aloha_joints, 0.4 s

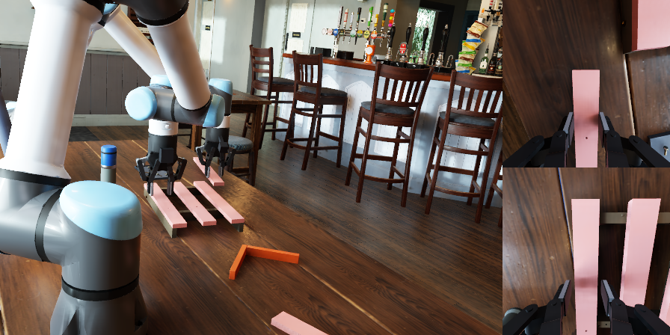R joints 45 19 112 132 90 -38, 340 56 824, 0 0 -100, 99 -12 0, 43. L joints 6 23 110 133 90 83, 594 229 803, 0 0 -100, -97 22 0, 34. Camera -118 -1096 1239, 52 81 -27, 85 -52 10
[0.105, 0.405, 1.926, 2.328, 1.570, 1.450, 0.40, 0.791, 0.337, 1.963, 2.311, 1.565, -0.657, 0.51]

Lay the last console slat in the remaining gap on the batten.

[0.212, 0.294, 1.933, 2.228, 1.567, 1.572, 0.29, 0.679, 0.168, 2.083, 2.258, 1.570, -0.841, 0.51]
